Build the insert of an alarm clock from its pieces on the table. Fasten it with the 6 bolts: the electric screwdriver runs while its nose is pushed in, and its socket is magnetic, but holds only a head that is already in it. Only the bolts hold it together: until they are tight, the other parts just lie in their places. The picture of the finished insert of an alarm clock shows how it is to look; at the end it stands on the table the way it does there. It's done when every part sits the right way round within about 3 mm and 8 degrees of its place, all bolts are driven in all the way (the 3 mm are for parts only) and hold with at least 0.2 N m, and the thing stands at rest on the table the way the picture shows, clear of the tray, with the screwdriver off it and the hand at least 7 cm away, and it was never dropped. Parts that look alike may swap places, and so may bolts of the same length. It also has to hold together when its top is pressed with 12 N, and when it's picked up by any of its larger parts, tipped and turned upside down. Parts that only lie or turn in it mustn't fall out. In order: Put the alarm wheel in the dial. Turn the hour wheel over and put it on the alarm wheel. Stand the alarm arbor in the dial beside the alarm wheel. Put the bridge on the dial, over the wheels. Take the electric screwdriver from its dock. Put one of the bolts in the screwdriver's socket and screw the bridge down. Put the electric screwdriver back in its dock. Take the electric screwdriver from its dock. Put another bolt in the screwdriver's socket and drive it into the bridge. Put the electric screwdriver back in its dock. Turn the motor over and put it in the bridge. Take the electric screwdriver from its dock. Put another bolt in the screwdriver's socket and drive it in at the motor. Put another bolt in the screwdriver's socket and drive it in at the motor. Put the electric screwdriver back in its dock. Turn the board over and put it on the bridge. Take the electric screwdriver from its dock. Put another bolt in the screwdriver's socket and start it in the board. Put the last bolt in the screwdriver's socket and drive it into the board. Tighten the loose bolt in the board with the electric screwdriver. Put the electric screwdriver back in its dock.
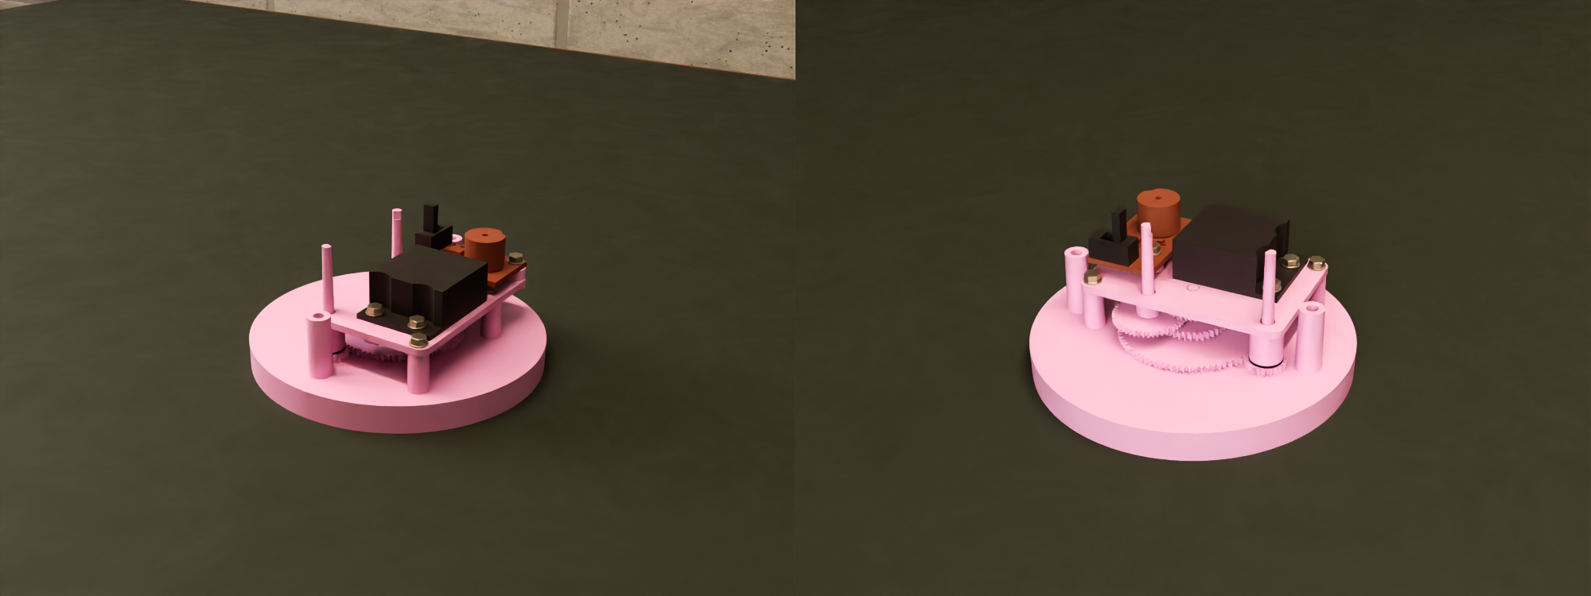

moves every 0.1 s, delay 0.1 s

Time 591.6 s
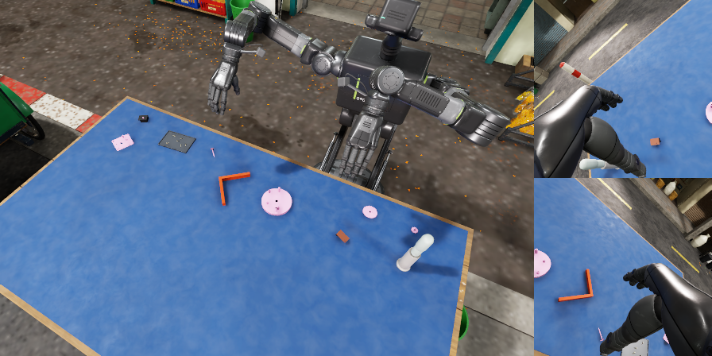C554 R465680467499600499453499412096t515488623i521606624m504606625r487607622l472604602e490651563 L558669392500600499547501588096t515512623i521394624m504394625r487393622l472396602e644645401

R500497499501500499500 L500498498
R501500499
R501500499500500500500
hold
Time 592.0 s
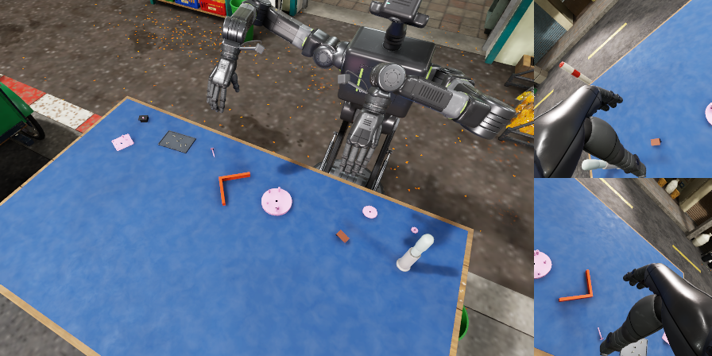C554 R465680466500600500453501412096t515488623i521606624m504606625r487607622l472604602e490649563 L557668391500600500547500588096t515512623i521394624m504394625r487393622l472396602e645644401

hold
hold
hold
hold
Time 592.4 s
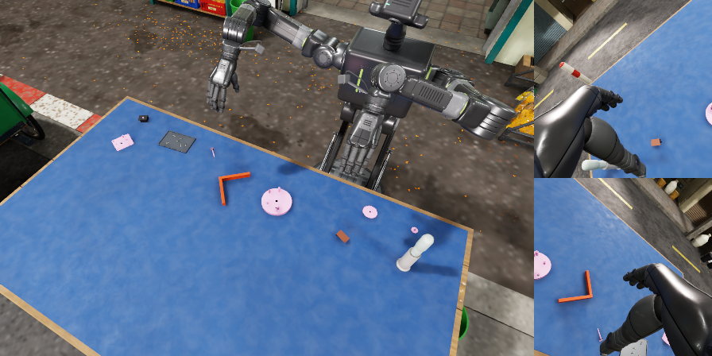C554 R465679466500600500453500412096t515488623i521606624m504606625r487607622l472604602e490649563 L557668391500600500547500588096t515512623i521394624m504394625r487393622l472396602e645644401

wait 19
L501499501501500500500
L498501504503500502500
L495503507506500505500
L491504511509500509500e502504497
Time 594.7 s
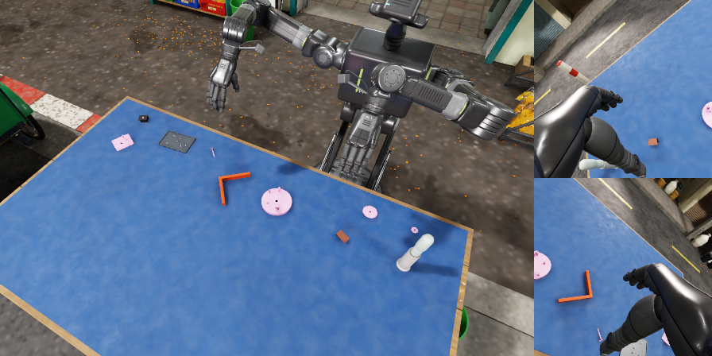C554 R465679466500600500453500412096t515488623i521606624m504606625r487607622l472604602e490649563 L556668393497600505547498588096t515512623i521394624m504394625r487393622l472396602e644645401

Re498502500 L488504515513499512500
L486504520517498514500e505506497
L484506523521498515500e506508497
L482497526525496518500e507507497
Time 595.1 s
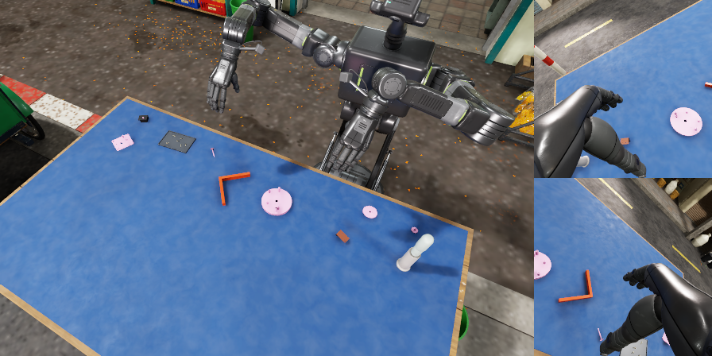C554 R465679466500600500453500412096t515488623i521606624m504606625r487607622l472604602e489650563 L548670401478594527547486587096t515512623i521394624m504394625r487393622l472396602e646647400

L481496530530495520500e507513495
L481488532535493521500e508513495
Re500497501 L483482531540491520500e509515495
L485474529544490520500e510515495
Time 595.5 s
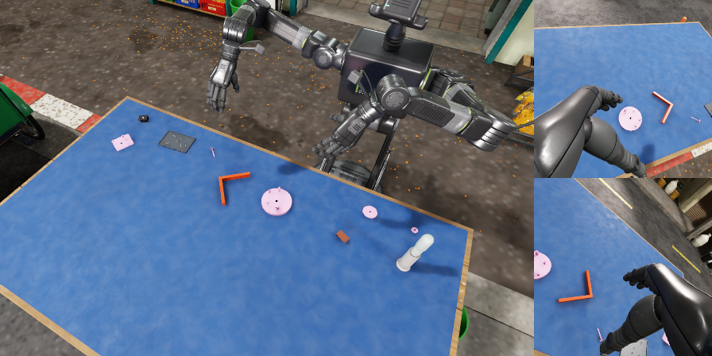C554 R465679466500600500453500412096t515488623i521606624m504606625r487607622l472604602e490650563 L539665415451560563546457578096t515512623i521394624m504394625r487393622l472396602e650653397

L488467524549489520500e511517495
L492462516555487518500e512520495
L496456504559486516500e512520496
Re500502500 L500452493563487515500e513519496
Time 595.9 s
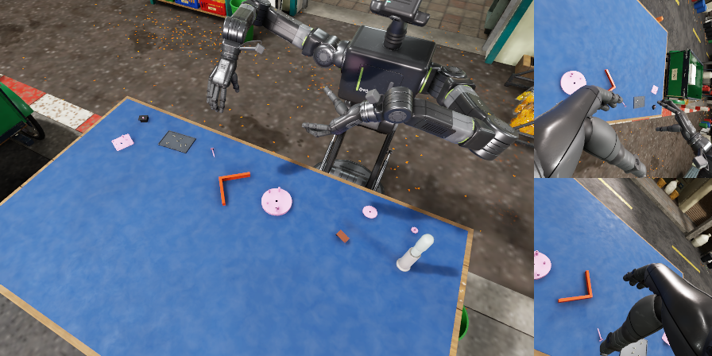C554 R465679466500600500453500412096t515488623i521606624m504606625r487607622l472604602e490649563 L534644422429481568552420531096t515512623i521394624m504394625r487393622l472396602e654660395

L503456482567488512500
L505465474571489509500e510520497
R501496500 L505473468573491507500
L505490462573493504500
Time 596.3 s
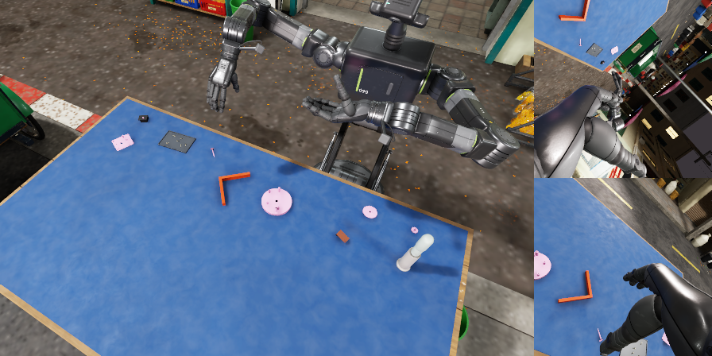C554 R465679466500600500453500412096t515488623i521606624m504606625r487607622l472604602e490650563 L535629408428431506561433458096t515512623i521394624m504394625r487393622l472396602e659667394

L505504456573493502500
L506519452574492501500
L507534452573491500500e507514500
L509548457571490499500
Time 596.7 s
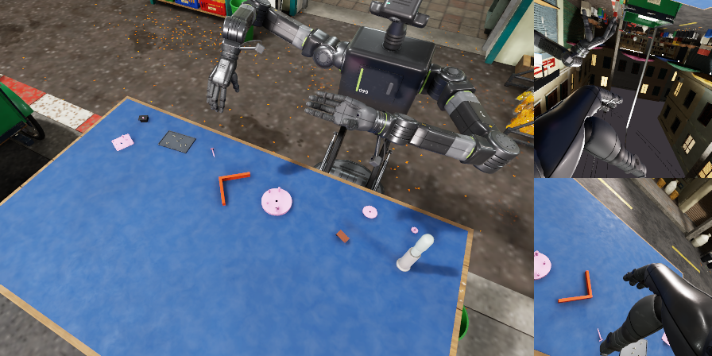C554 R465679466500600500453500412096t515488623i521606624m504606625r487607622l472604602e490649563 L536638388431457442567491426096t515512623i521394624m504394625r487393622l472396602e662673394

L511559463569489498500e506515501
L514567472567487497500
L517571482562485496500e506511501
L521574491558483495500
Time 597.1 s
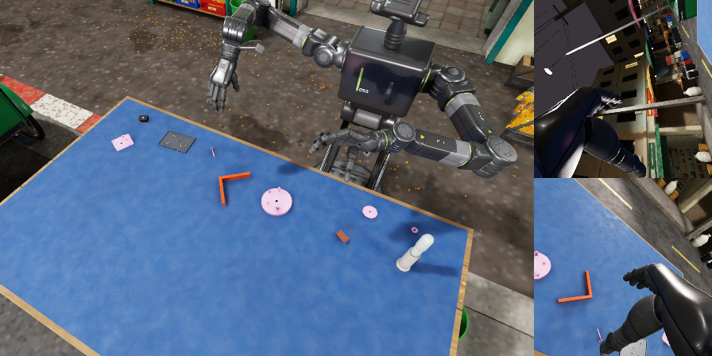C554 R465679466500600500453500412096t515488623i521606624m504606625r487607622l472604602e490649563 L542669375444532423579547462096t515512623i521394624m504394625r487393622l472396602e665679395

L526572496554481494500e507510502
L533570496549478493500
L538563495542477491500
L540559496537476491500
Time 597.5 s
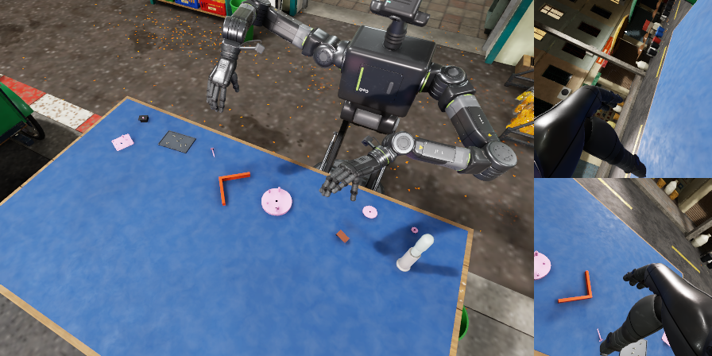C554 R465679466500600500453500412096t515488623i521606624m504606625r487607622l472604602e490649563 L555700374470583452586545523096t515512623i521394624m504394625r487393622l472396602e669685396

L539550498531477491500
L537544502526479491500
L532535505522482492500e508504502
L528528506518485493500
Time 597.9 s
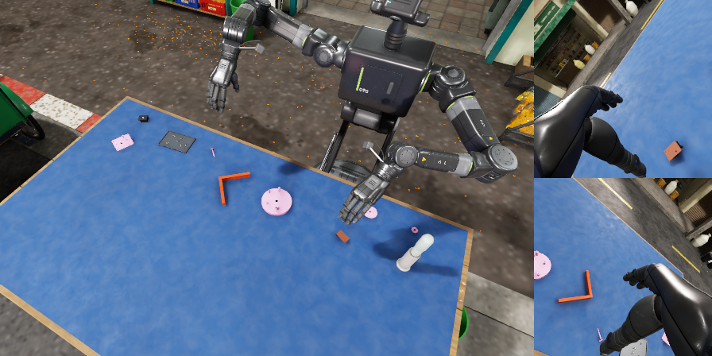C554 R465679466500600500453500412096t515488623i521606624m504606625r487607622l472604602e490649563 L571720376491598483577517561096t515512623i521394624m504394625r487393622l472396602e673689397

L524522505514488494500
L518516505510492495500
L512509504507495496500
L506504502504497498500
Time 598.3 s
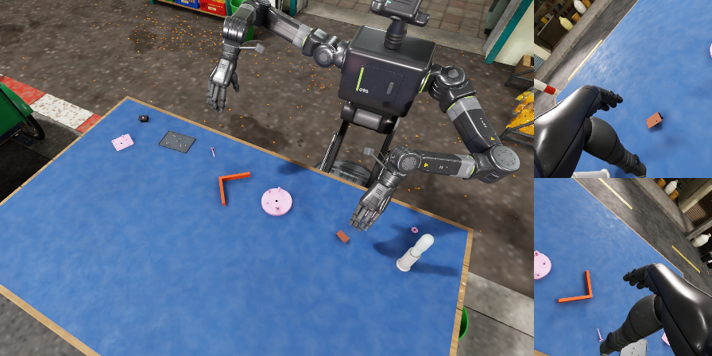C554 R465679466500600500453500412096t515488623i521606624m504606625r487607622l472604602e490649563 L579728379500600500568500573096t515512623i521394624m504394625r487393622l472396602e675690398

hold
L501499500
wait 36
Li499500500m500510500r500504501
Li497500500m500534493r500524499l501512505
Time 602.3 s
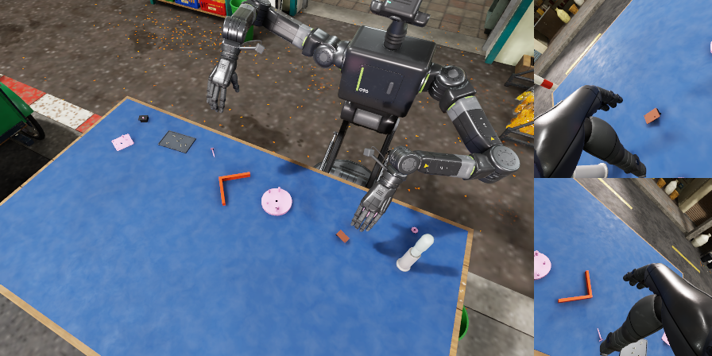C554 R465679466500600500453500412096t515488623i521606624m504606625r487607622l472604602e490649563 L579728379500600500568500573096t515512623i521394624m504396625r487394622l472396602e675690398

Li495500500m501555471r501558481l505543504
Li495500500m502549457r502559455l507563481
Lm502527462r502538451l505550456
Lm501508480l503522458
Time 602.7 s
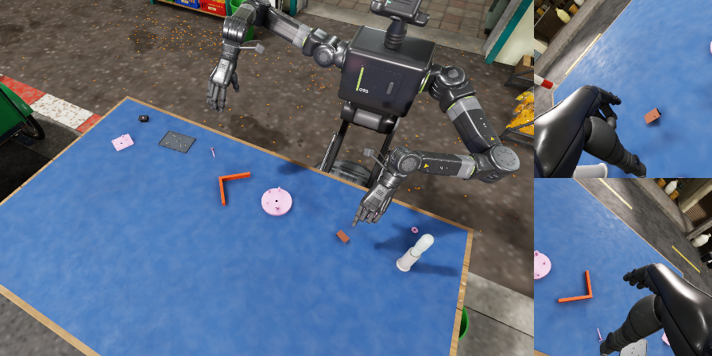C554 R465679466500600500453500412096t515488623i521606624m504606625r487607622l472604602e490649563 L579728379500600500568500573072t515512623i515395624m506456582r489460576l478463575e675690398

Lm501503492r501501489
Lm500500494l500499492
Lr501500498l500499497
Lr500500495l500499497
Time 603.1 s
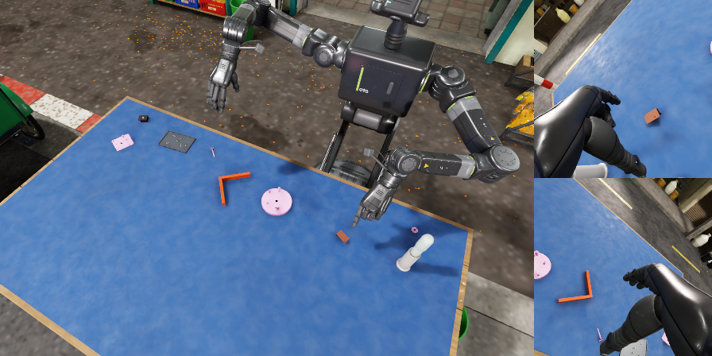C554 R465679466500600500453500412096t515488623i521606624m504606625r487607622l472604602e490649563 L579728379500600500568500573072t515512623i515395624m506456575r490460570l478461561e675690398

hold
L503501503500501500500t500495502i500511502
L507505507500504500500t500489502i500517500
L513510513499508500500t500489501i500516496
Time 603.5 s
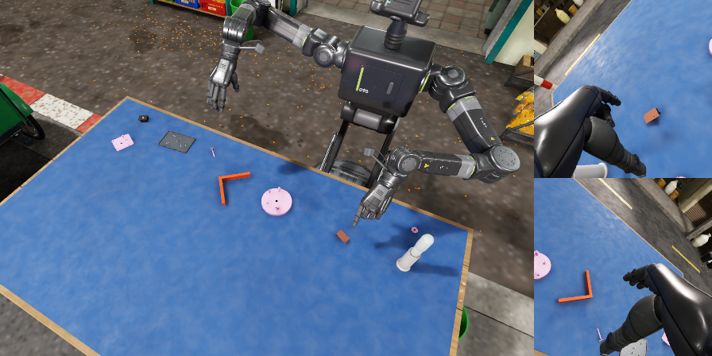C554 R465679466500600500453500412096t515488623i521606624m504606625r487607622l472604602e490649563 L580729380500600500570500572062t515507624i515405625m506456574r490460566l479460560e677690398

L518515519499511500500t500489500i500512490
L523520524500515500500t500491495i500505492
L526525529500518500500t500490490i500503494
L527527531500519501500t500491496i500503499
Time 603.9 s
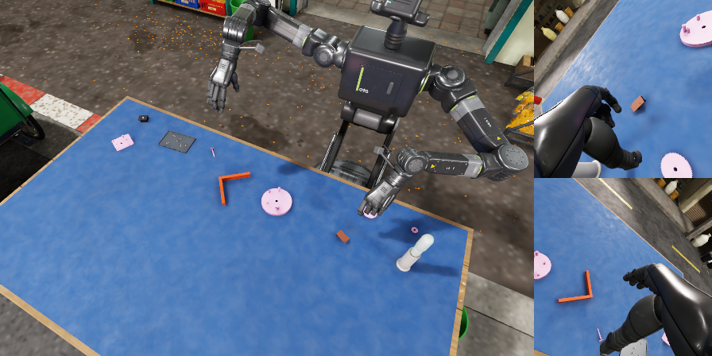C554 R465679466500600500453500412096t515488623i521606624m504606625r487607622l472604602e490649563 L589737389501600499583500556041t516493621i515417616m506456574r490460566l479460560e689693402

L525526530499518501500t500487503i501512497m500500498r500499498l500500498
L521527524500514500500t501479500i502519494m500500497r500500497
L513530516500509500500i502516495m500500497r500500497l501500497
L507528507500504500500i501507498m500500497r500500497
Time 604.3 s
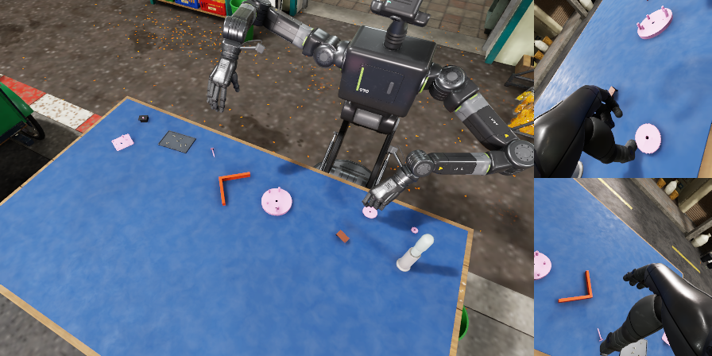C554 R465679466500600500453500412096t515488623i521606624m504606625r487607622l472604602e490649563 L597749400500600498593501538012t516473619i517435610m506456571r490460563l479460558e699696408

L504524502t499515496i498485500m500500502r500500502l500500502e502505502
L502516499t499520495i498481504m500500502r500500502l500500502
Lt497517496m500500504r500499503
Lt498507497r500500502l500500501
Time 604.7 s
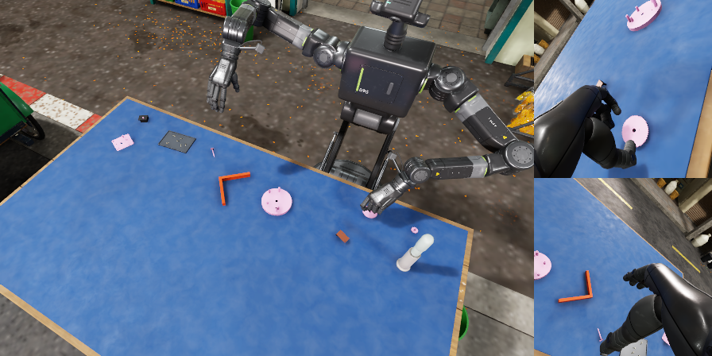C554 R465679466500600500453500412096t515488623i521606624m504606625r487607622l472604602e490649563 L598756400500600498593501537035t515487615i515418613m506456573r490460565l479460559e699697409

Lr500500501
hold
Lt501500499
Lt501500500
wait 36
L501501500
L501503501501501500500
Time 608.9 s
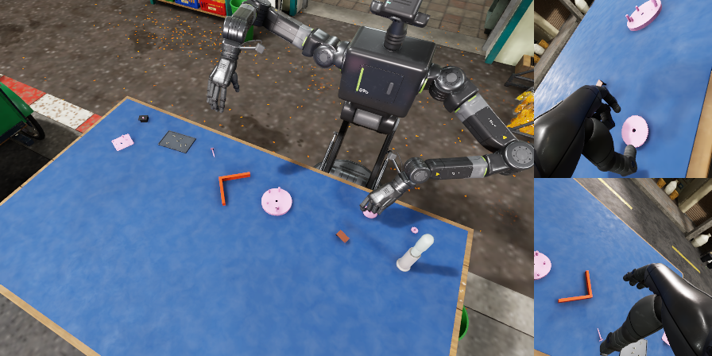C554 R465679466500600500453500412096t515488623i521606624m504606625r487607622l472604602e490649563 L598756400500600498593501537037t515489613i515417614m506456574r490460566l478461559e699697409

L500504501
L500505500
L501505500
L501505499
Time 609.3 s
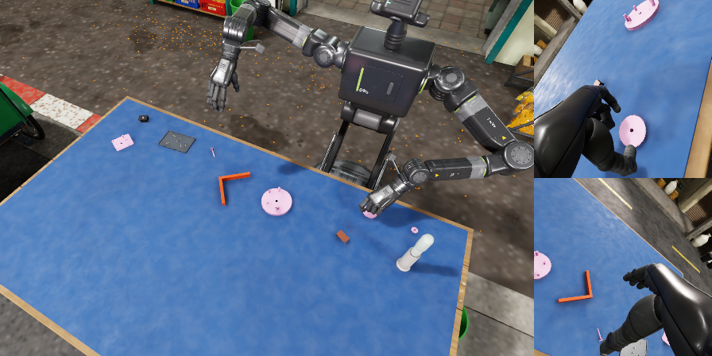C554 R465679466500600500453500412096t515488623i521606624m504606625r487607622l472604602e490649563 L598759400500600499593501536037t515489613i515417614m506456574r490460566l478461559e699698409

L500505499501500501500
L500506500
L501506500
L501505500
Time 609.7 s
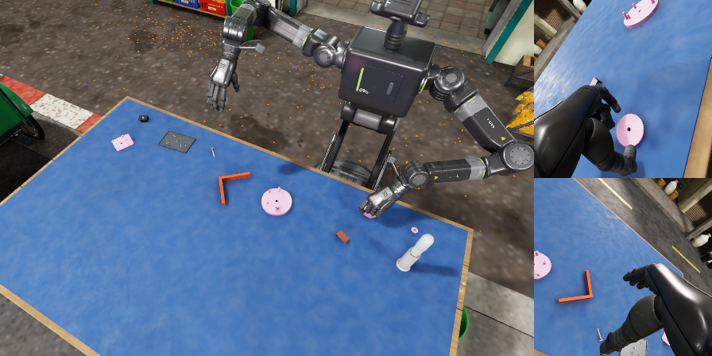C554 R465679466500600500453500412096t515488623i521606624m504606625r487607622l472604602e490649563 L598761400499600500593501536037t515489613i515417614m506456574r490460566l478461559e699699410

L501505499
L501506499501500500500
L501506499
L500505500
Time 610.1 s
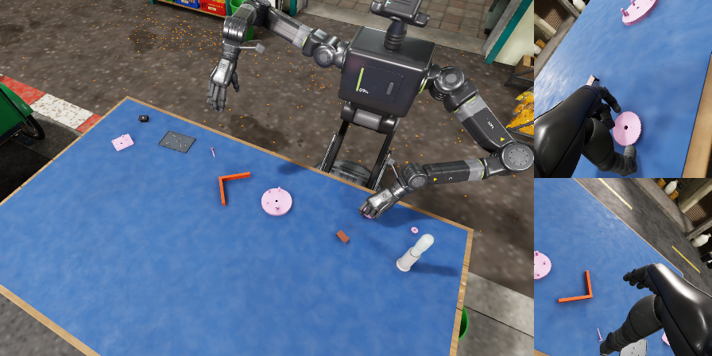C554 R465679466500600500453500412096t515488623i521606624m504606625r487607622l472604602e490649563 L598764400499600500593500536037t515489613i515417614m506456574r490460566l478461559e699700410

hold
hold
L501500500
L501501499
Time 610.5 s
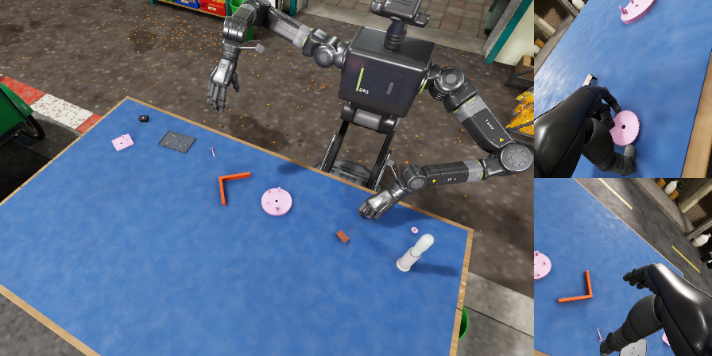C554 R465679466500600500453500412096t515488623i521606624m504606625r487607622l472604602e490649563 L598765400499600501593500536037t515489613i515417614m506456574r490460566l478461559e699701410

L501502499
R501499500
L501499500
hold
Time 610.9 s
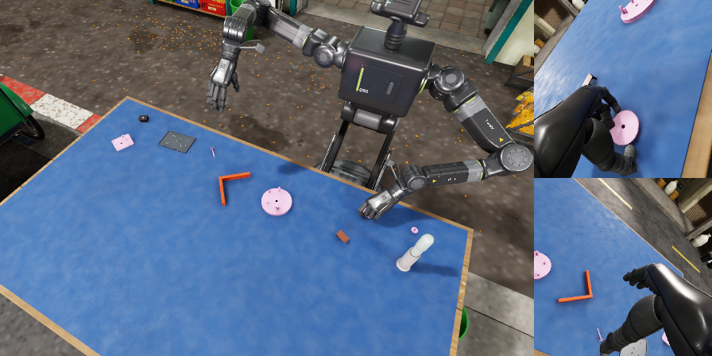C554 R465679466500600500453500412096t515488623i521606624m504606625r487607622l472604602e490650563 L598765400499600501593500536037t515489613i515417614m506456574r490460566l478461559e698701410

hold
hold
hold
hold
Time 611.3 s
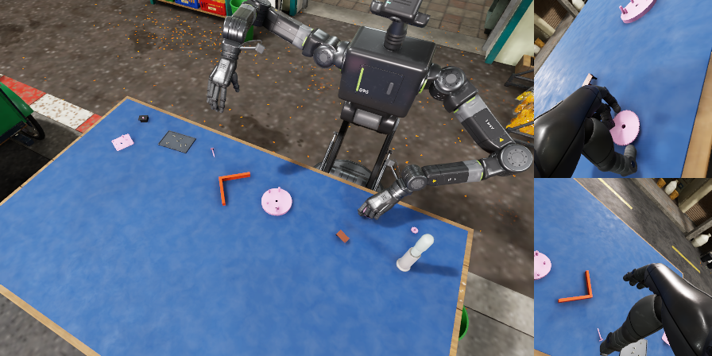C554 R465679466500600500453500412096t515488623i521606624m504606625r487607622l472604602e490650563 L598765400499600501593500536037t515489613i515417614m506456574r490460566l478461559e699701410

hold
L500499499
L499499499
L499499499
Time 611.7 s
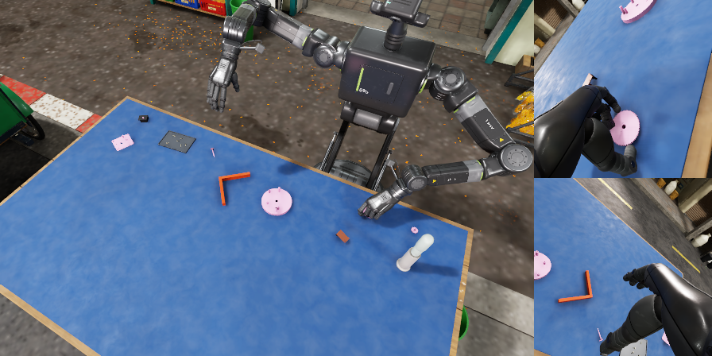C554 R465679466500600500453500412096t515488623i521606624m504606625r487607622l472604602e490650563 L598765400499600501593500536037t515489613i515417614m506456574r490460566l478461559e698701410

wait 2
Lt500497495i500504495
Lt500497500i500503500m500500499
Lt500494499i500505499m500500497r500499498l501500498
Lt501492499i501507499r500500497
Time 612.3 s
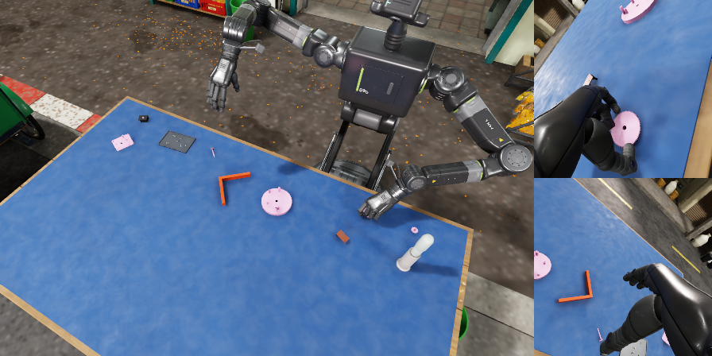C554 R465679466500600500453500412096t515488623i521606624m504606625r487607622l472604602e490650563 L598765400499600501593500536033t515486612i515421613m506456573r490460566l479461559e698701410

Lt501495498i501505498m500500497l501500497
Lt500498499i500502499m500500497r500500497
Lt500497499i500503499m500500497r500500497l500500498
Lt500496499m500500497r500500497l500500498
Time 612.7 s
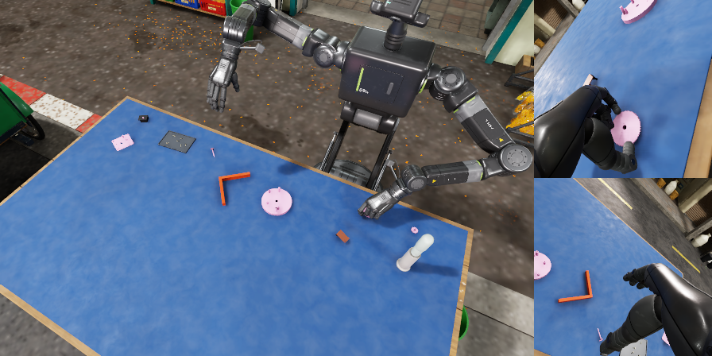C554 R465679466500600500453500412096t515488623i521606624m504606625r487607622l472604602e490650563 L598765400499600501593500536030t515485611i515422612m506456569r490460562l479460556e698701410

L501499500t500495499i501504499m500500497r500500497l500500498
L500496500i501505498m500500497l500499498
L500493500m500500497r500499497l500499498
L500489500m500500497l500499498
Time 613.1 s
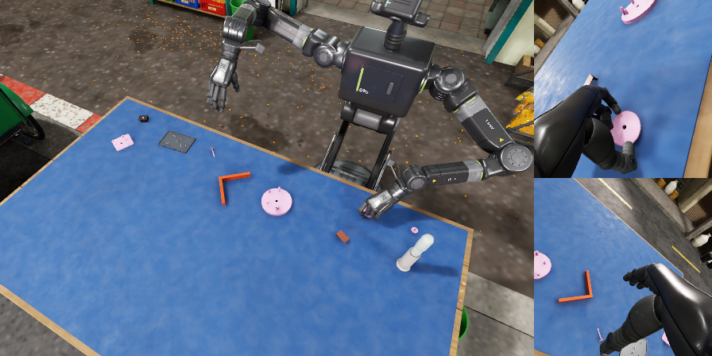C554 R465679466500600500453500412096t515488623i521606624m504606625r487607622l472604602e490650563 L598763400499600501593500536031t515485611i516422611m506456566r491460559l479460553e698700409

L500485500m500499498l500499498
L499478500m500499498r499499499
L500473500l500499499
L500475500r499499499
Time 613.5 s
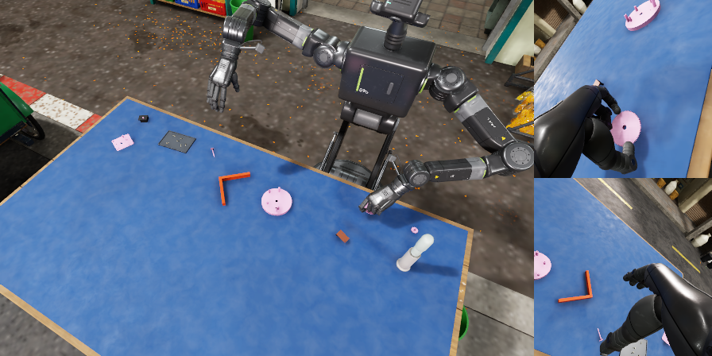C554 R465679466500600500453500412096t515488623i521606624m504606625r487607622l472604602e490650563 L597755400499600500593501536031t515485611i516422611m506455563r490459557l478458552e699697409

L500481500r500499499
L500490500t500494499
Lr500499499
hold
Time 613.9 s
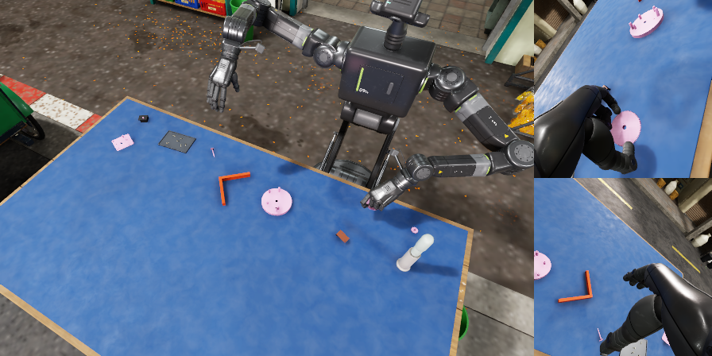C554 R465679466500600500453500412096t515488623i521606624m504606625r487607622l472604602e490650563 L597750400499600501593500536031t515485611i516422611m506455563r490457556l478458551e699695408

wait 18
Lt501494499
hold
hold
hold
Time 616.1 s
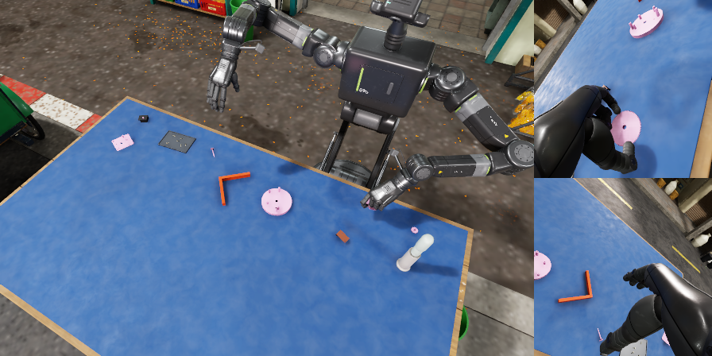C554 R465679466500600500453500412096t515488623i521606624m504606625r487607622l472604602e490650563 L597750400499600501593500536031t516485611i516422611m506455563r490457556l478458551e699695408

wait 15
Lt500495499 B500496500
B500485500
B500470500
B499459501
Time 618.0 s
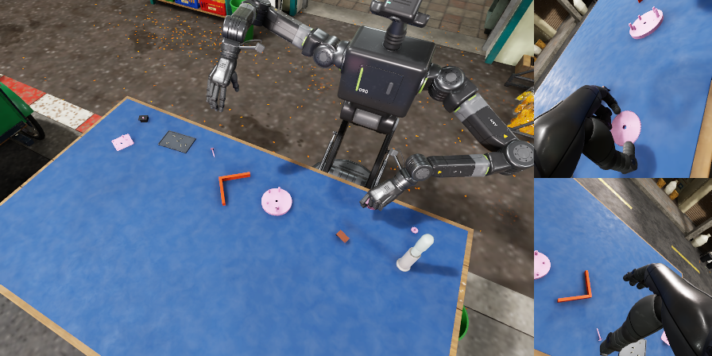C554 R463678467499600500453500412096t515488623i521606624m504606625r487607622l472604602e484650566 L595750401499600501593501536031t516485611i516422611m506455563r490457556l478458551e693695411

B499455501
B499459500
B500470500
B500486500
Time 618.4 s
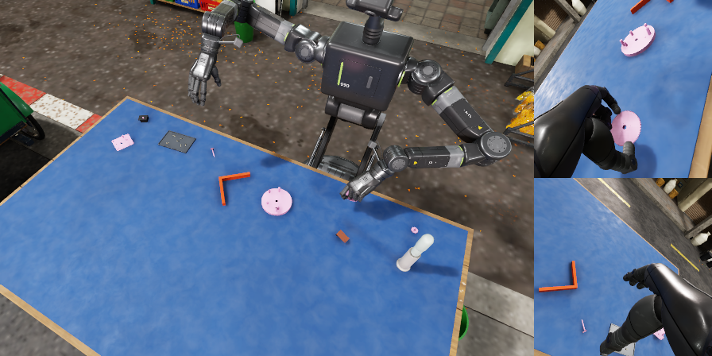C554 R444680478501600499453500412096t515488623i521606624m504606625r487607622l472604602e469649574 L576750411500600500593500536031t516485611i516422611m506455563r490457556l478458551e678695420

hold
hold
hold
L497498502500500500500
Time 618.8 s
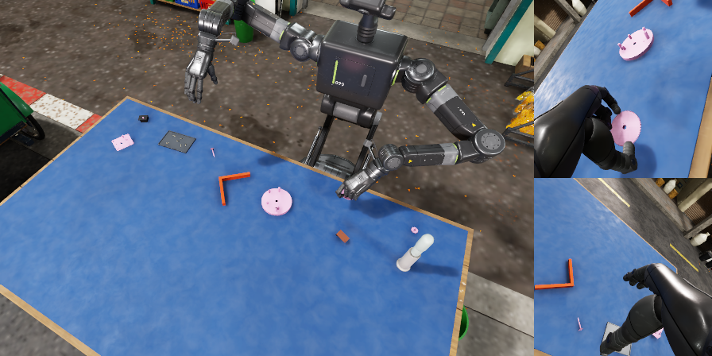C554 R445678477499600500454500411096t515488623i521606624m504606625r487607622l472604602e468649574 L577751411499600501593501536031t516485611i516422611m506455563r490457556l478458551e678695420

hold
hold
hold
L502500499
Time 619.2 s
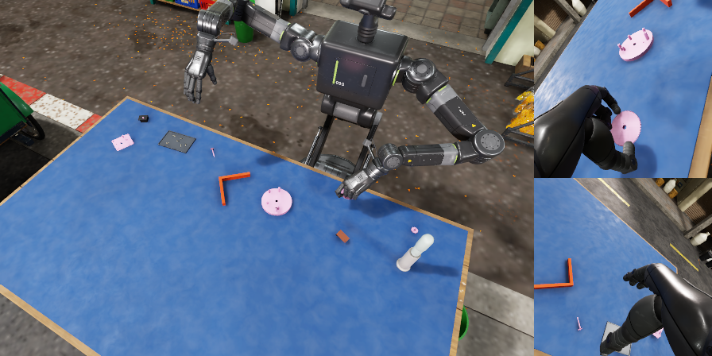C554 R444679478500600500453500412096t515488623i521606624m504606625r487607622l472604602e468650575 L576750412499600501593501536031t516485611i516422611m506455563r490457556l478458551e678695420

hold
hold
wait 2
Lt499494499
hold
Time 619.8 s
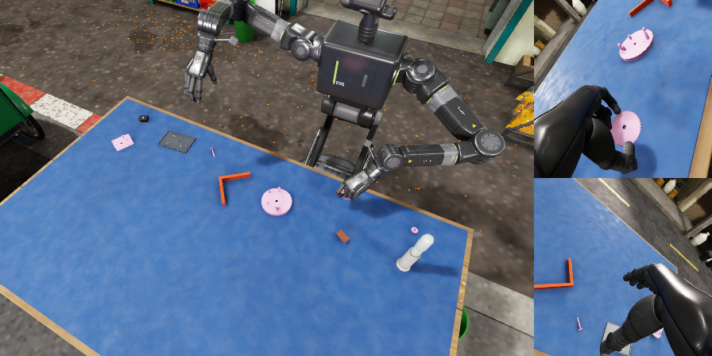C554 R444679478500600500453500412096t515488623i521606624m504606625r487607622l472604602e468650575 L576750411499600501593501536031t516485611i516422611m506455563r490457556l478458551e678695420

hold
hold
Lt501495499
hold
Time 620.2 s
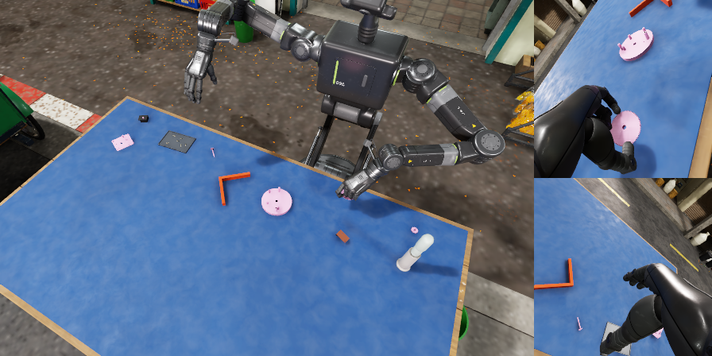C554 R444679478500600500453500412096t515488623i521606624m504606625r487607622l472604602e468650575 L576750411499600501593501536031t515484611i516422611m506455563r490457556l478458551e678695420

hold
hold
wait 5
L497499500500501500500
L490499502500503500500
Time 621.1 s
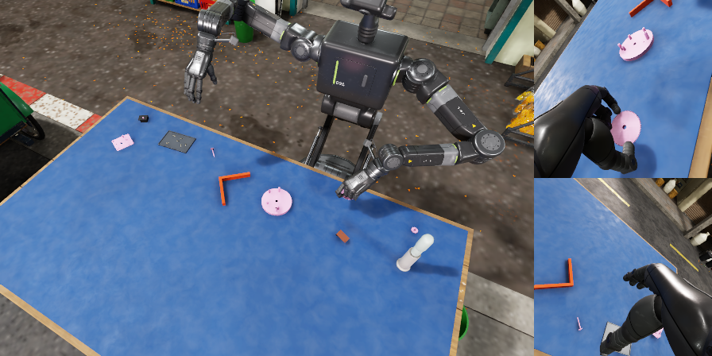C554 R444679478500600500453500412096t515488623i521606624m504606625r487607622l472604602e468650575 L576750411499600501593501536031t515485611i516422611m506455563r490457556l478458551e677695420

L480499502501506500500
L470500500502509500500
L462501498502511500500
L456501499502513500500
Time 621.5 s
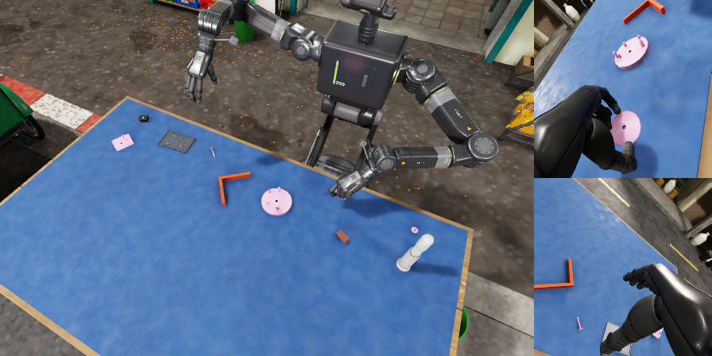C554 R444679478500600500453500412096t515488623i521606624m504606625r487607622l472604602e468649575 L566750412499600503596500527031t515485611i516422611m506455563r490457556l478458551e666698415

L453501500503514500500
L453501502503514501500
L452501501502514501500
L450503500502515501500e446502495
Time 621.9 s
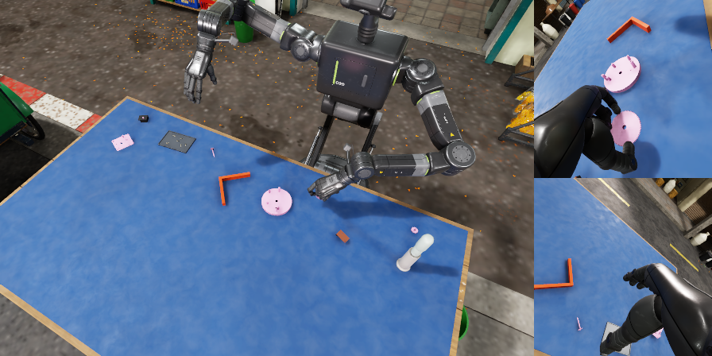C554 R444679478500600500453500412096t515488623i521606624m504606625r487607622l472604602e468649575 L546751412501600507600499507031t515485611i516422611m506455563r490457556l478458551e645700411

L449502500502515500500
L450500500502514500500
L451499500503514501500
L451498500502513501500
